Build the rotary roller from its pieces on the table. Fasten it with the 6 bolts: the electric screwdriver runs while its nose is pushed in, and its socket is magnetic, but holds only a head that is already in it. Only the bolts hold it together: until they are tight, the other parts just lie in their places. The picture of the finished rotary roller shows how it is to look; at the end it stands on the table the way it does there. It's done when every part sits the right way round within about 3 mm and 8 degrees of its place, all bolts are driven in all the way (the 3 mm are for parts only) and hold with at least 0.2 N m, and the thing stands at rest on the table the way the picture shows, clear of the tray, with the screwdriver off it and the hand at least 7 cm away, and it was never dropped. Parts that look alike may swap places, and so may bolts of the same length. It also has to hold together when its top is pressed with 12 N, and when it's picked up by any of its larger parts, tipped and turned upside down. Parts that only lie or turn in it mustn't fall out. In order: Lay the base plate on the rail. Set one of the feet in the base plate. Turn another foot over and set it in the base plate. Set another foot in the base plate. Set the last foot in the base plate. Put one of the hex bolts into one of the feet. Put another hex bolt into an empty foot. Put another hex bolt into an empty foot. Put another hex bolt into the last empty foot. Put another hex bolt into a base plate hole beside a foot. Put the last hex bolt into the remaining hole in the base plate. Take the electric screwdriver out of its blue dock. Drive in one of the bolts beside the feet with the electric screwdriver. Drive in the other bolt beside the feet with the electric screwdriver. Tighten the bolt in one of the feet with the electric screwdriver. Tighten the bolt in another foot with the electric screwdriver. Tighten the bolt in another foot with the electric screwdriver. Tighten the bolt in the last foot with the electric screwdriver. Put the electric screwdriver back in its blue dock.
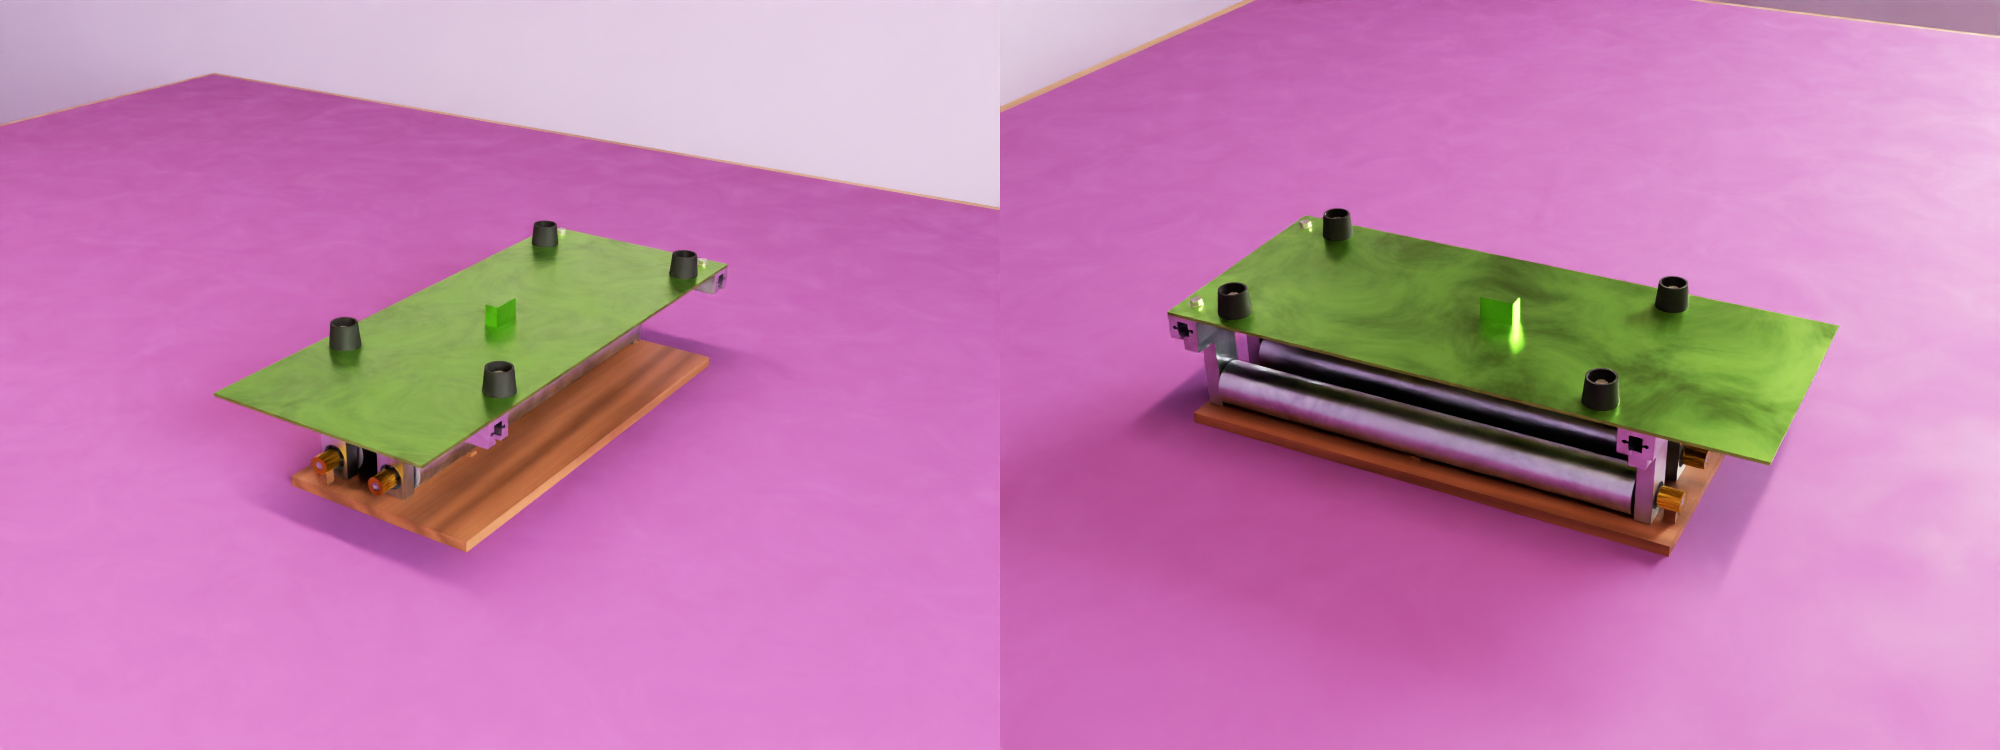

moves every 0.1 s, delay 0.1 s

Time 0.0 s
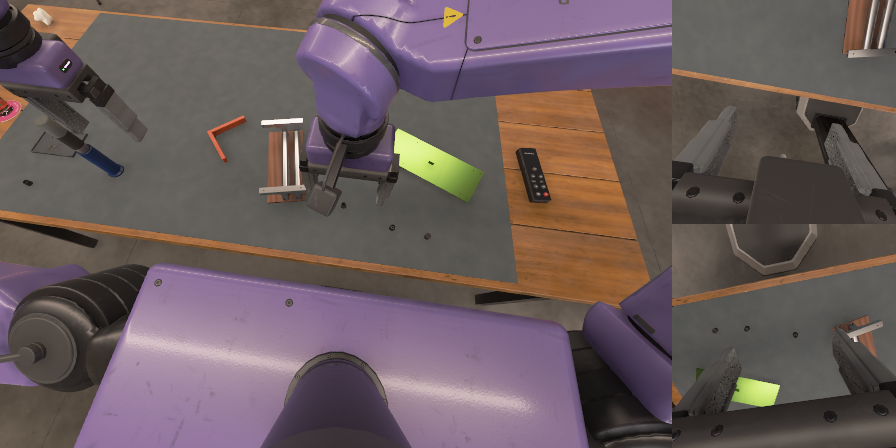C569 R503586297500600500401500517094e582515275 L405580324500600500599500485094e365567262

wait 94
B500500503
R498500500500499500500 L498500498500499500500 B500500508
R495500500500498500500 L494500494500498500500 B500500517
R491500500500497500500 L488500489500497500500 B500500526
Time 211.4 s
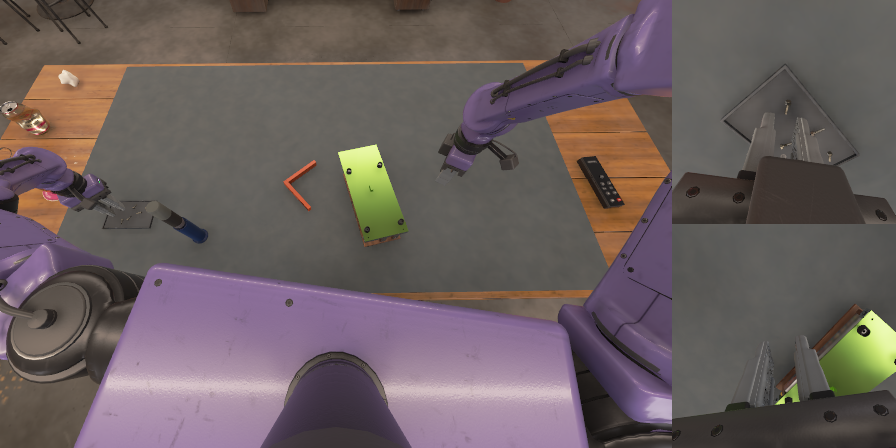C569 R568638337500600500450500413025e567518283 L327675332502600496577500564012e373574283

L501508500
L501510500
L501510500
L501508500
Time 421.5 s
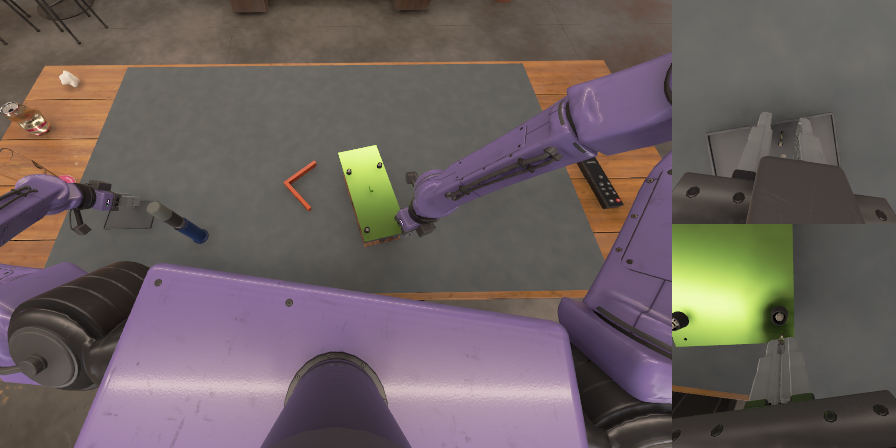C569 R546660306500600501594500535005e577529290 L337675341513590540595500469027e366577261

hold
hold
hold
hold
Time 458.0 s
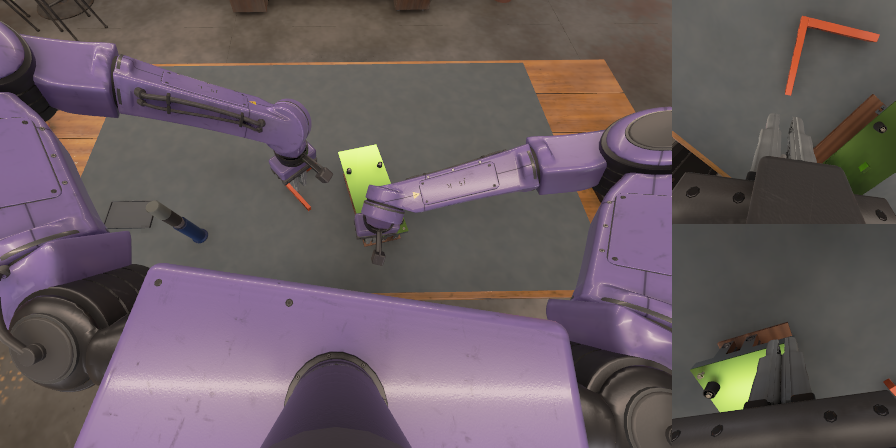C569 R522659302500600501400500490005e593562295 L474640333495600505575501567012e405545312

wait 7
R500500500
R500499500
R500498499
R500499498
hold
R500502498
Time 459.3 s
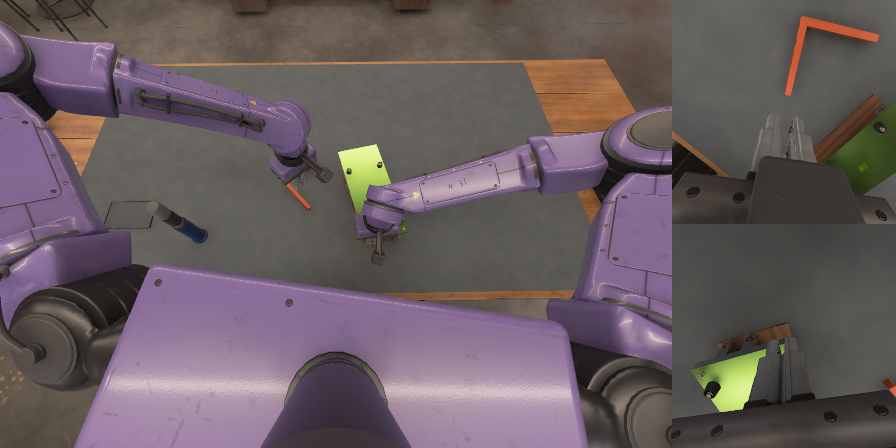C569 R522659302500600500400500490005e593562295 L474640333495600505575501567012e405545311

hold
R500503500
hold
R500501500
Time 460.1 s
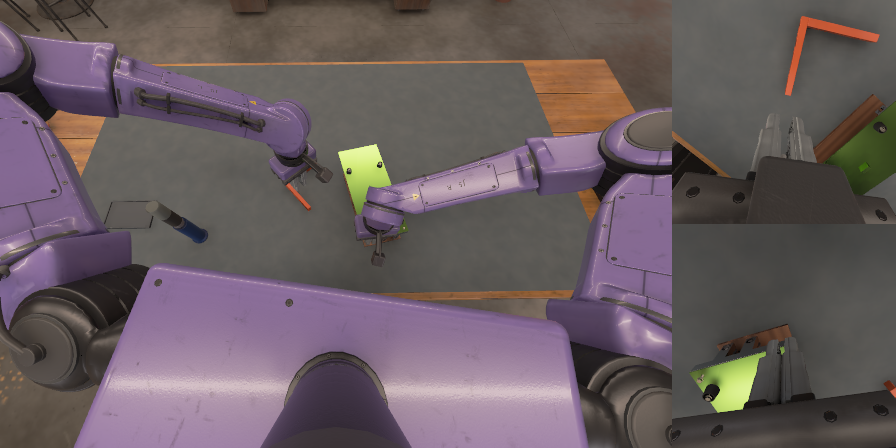C569 R522660301500600500400500490005e593562295 L474640333495600505575501567012e405545312

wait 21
R500501500
R500502500
R500503500
R500504501
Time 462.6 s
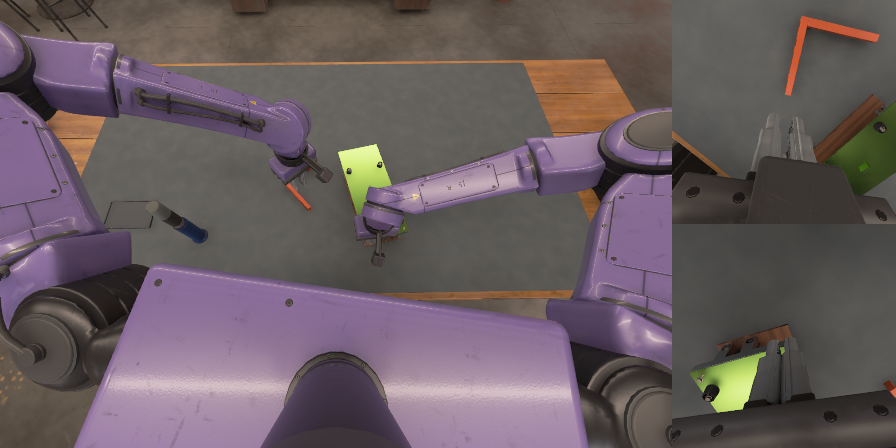C569 R522660301500600500400500490005e593562295 L474640333495600505575501567012e405545312

R500504500
R500504500
hold
R500502500
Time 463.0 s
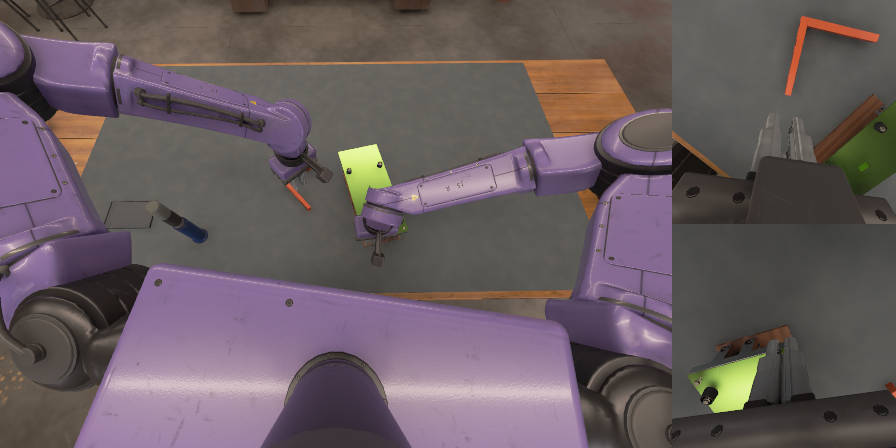C569 R522661301500600500400500490005e593563295 L474640333495600505575501567012e405545312

hold
hold
hold
hold
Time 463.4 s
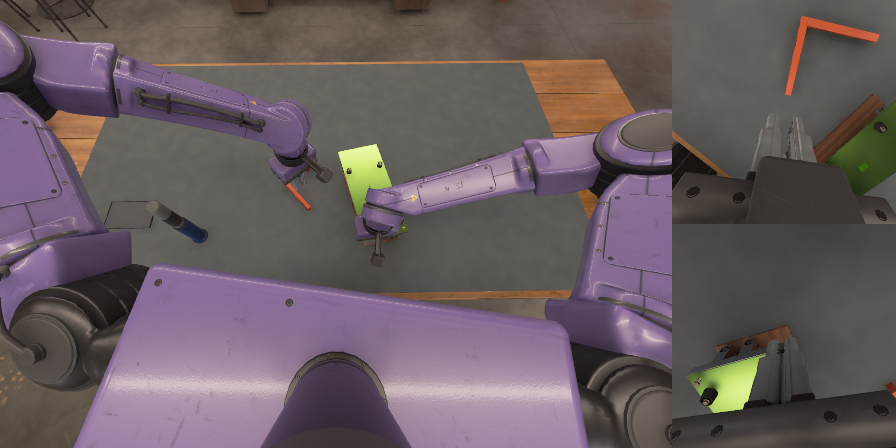C569 R522661302500600501400500490005e593563296 L474640333495600505575501567012e405545312

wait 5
R501499500
R500498500
hold
R500499500
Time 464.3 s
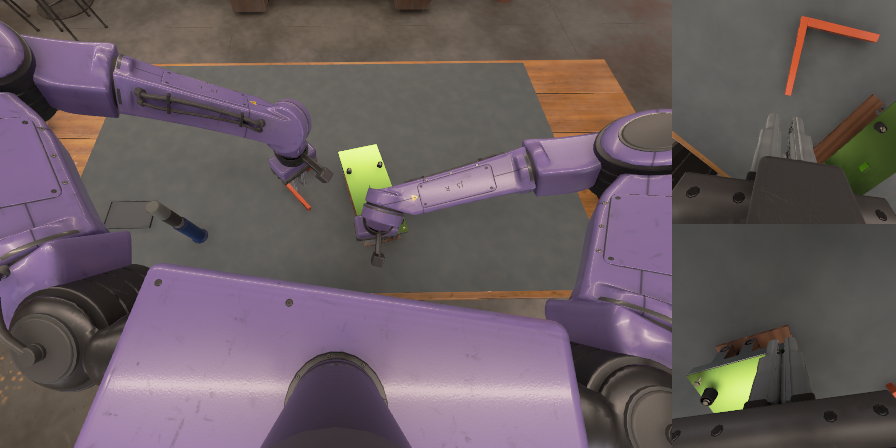C569 R522661301499600500400500490005e593563295 L474640333495600505575501567012e405545312

R500501499
hold
R500502500
R500502500
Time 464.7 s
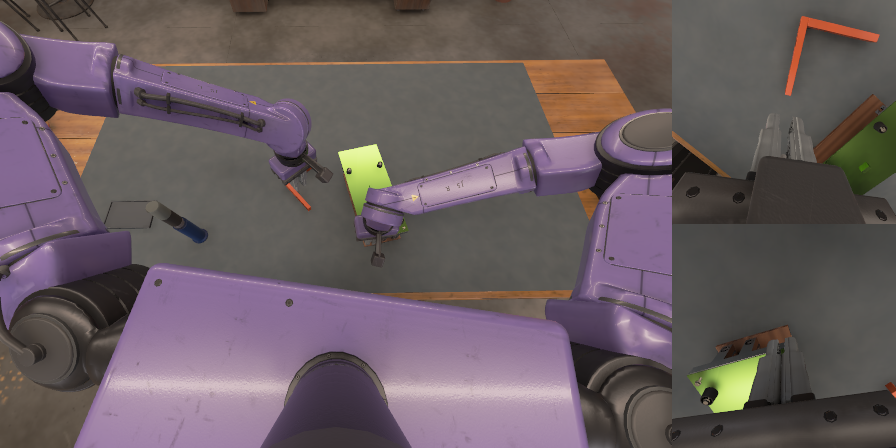C569 R522661301500600500400500490005e593563295 L474640333495600505575501567012e405545312

hold
hold
hold
hold
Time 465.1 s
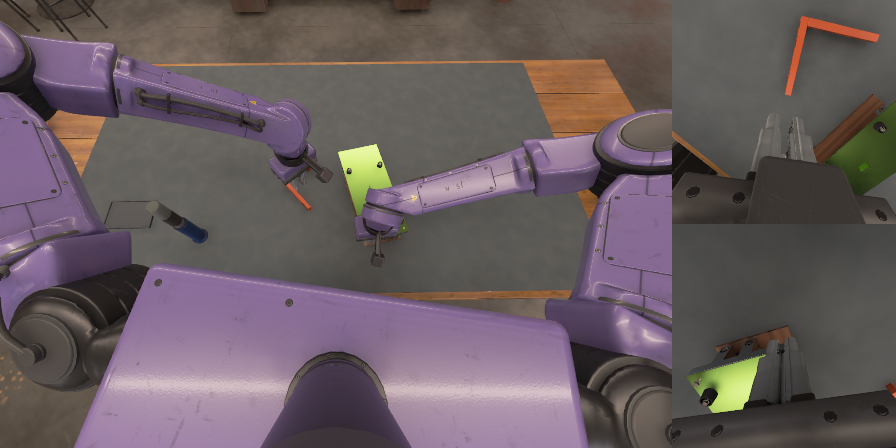C569 R522661301499600501400500490005e593563296 L474640333495600505575501567012e405545312

hold
hold
hold
hold
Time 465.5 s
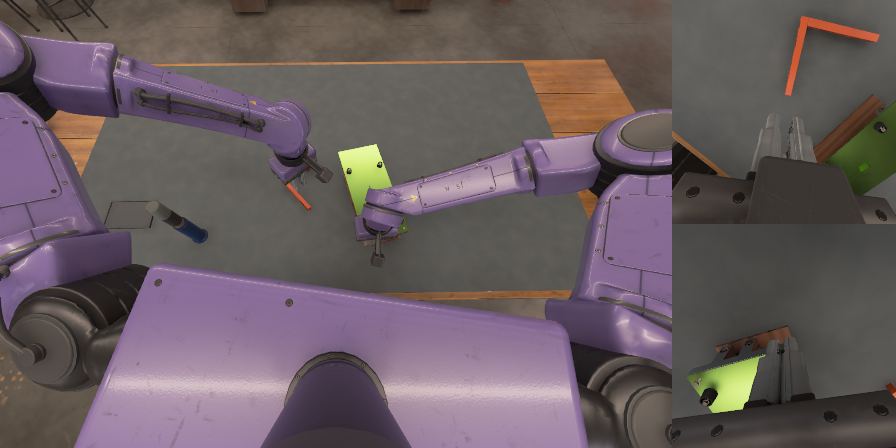C569 R522661301499600500400500490005e593563295 L474640333495600505575501567012e405545312

hold
hold
hold
hold
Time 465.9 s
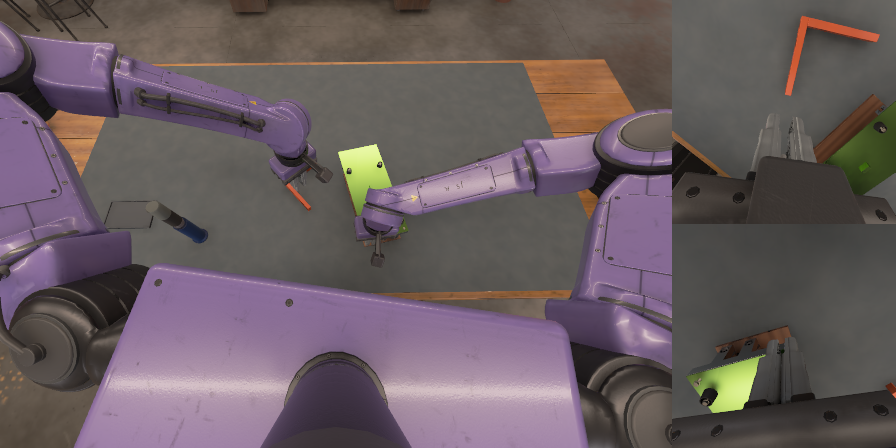C569 R522661301499600501400500490005e593563295 L474640333495600505575501567012e405545312

hold
hold
hold
hold
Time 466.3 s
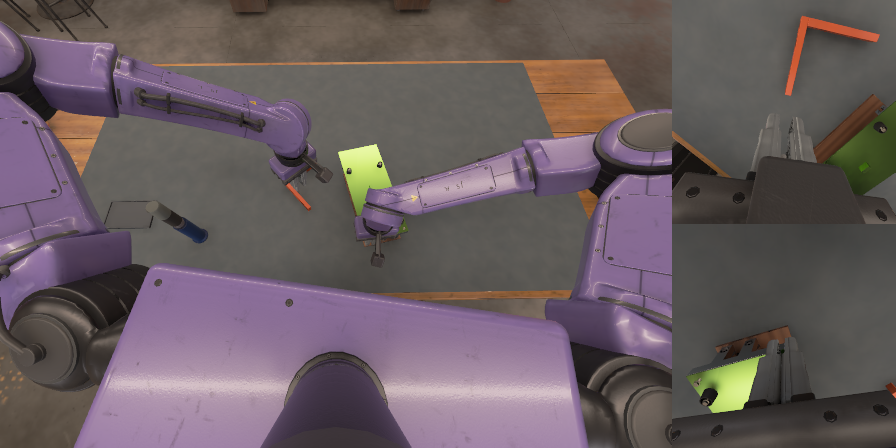C569 R522661301499600501400500490005e593563295 L474640333495600505575501567012e405545312

hold
hold
hold
hold
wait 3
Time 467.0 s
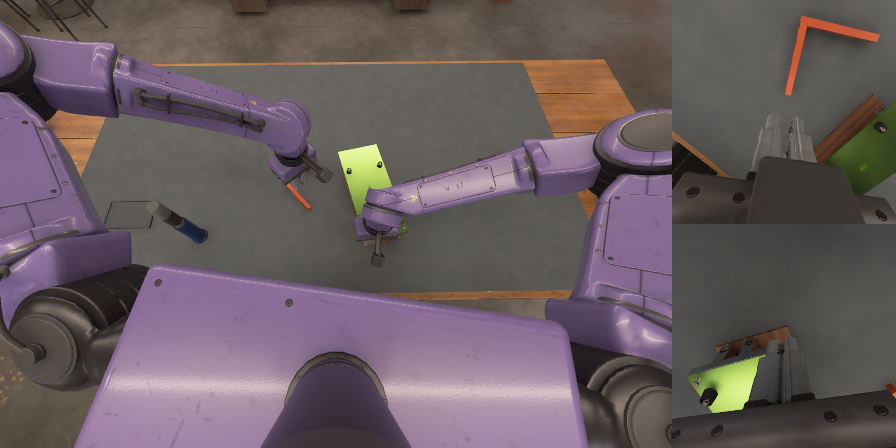C569 R522661301499600501400500490005e593563295 L474640333495600505575501567012e405545312

hold
hold
hold
hold
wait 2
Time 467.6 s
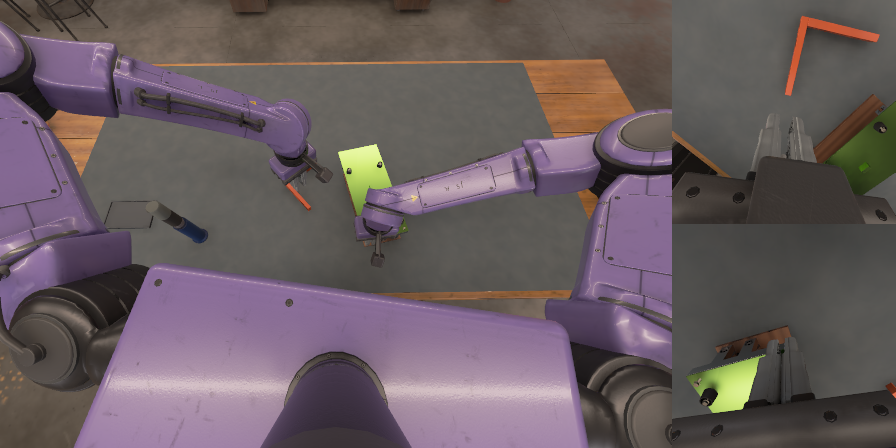C569 R522661301499600501400500490005e593563295 L474640333495600505575501567012e405545312

hold
hold
hold
hold
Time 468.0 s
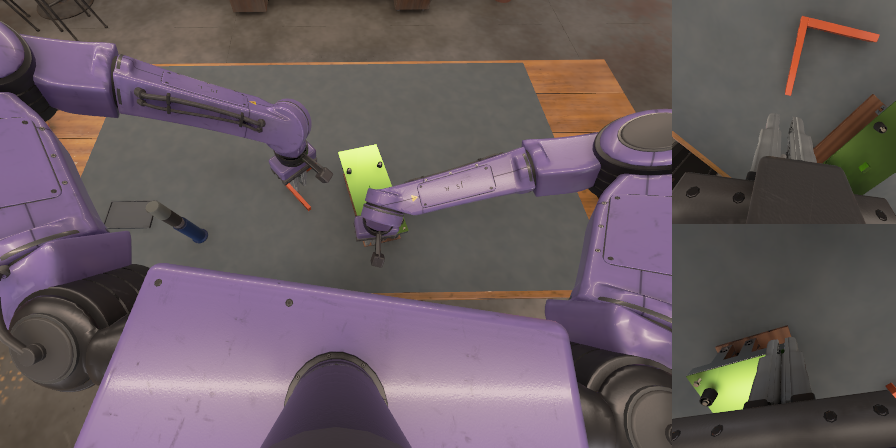C569 R522661301499600501400500490005e593563295 L474640333495600505575501567012e405545312

hold
hold
hold
hold
